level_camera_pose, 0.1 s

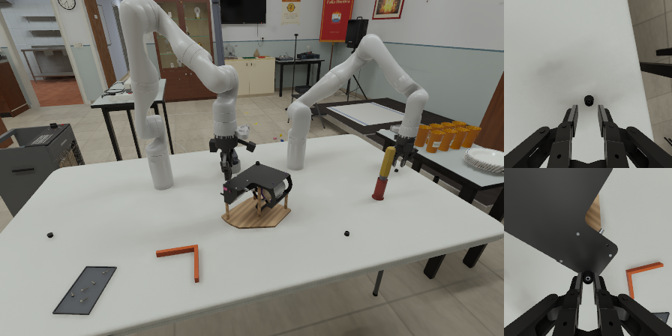R -87 442 764, 0 100 -2, -7 -2 -100, 15. L 716 597 1116, 0 100 0, 100 0 -10, 30. Camera 1410, -1 49 87, 100 1 0
R478611441500600498493498400015 L679649529500600500600500490030

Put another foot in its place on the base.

R478611441500600498493498400000
